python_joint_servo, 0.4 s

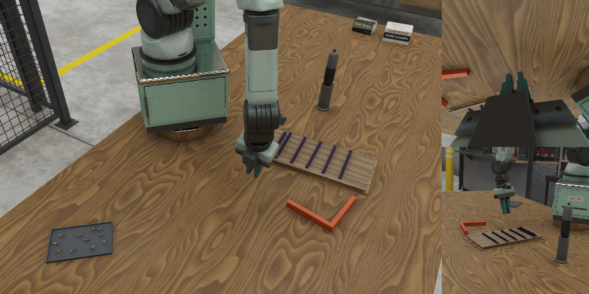R joints -28 49 -8 118 33 27 37, 329 135 67, -23 6 -97, -70 -71 12, 12. Camera 1068 -148 809, -74 19 -65, 24 97 1
arm.servo_j([-0.496, 0.862, -0.141, 2.064, 0.571, 0.479, 0.640])
arm.gripper.move(0.012)

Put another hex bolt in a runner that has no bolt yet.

arm.servo_j([-0.501, 0.877, -0.326, 2.034, 0.509, 0.454, 0.714])
